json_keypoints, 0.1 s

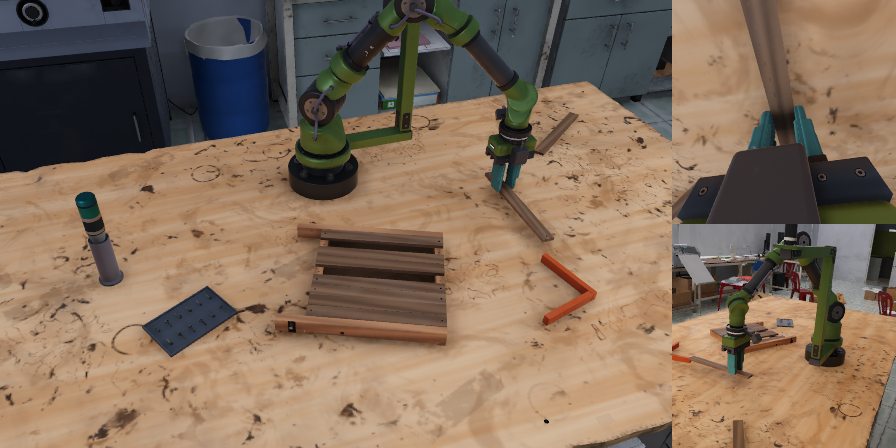R 198 376 46, 0 0 -100, -1 -100 0, 26. Camera 1163 -335 857, -74 23 -64, 30 95 0
{"arm": {"points": [198.1, 375.9, 166.1, 198.5, 398.9, 46.0, 198.0, 352.6, 46.1]}}

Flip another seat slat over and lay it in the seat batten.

{"arm": {"points": [219.5, 344.0, 181.1, 223.9, 364.6, 61.0, 215.3, 323.0, 61.1]}}
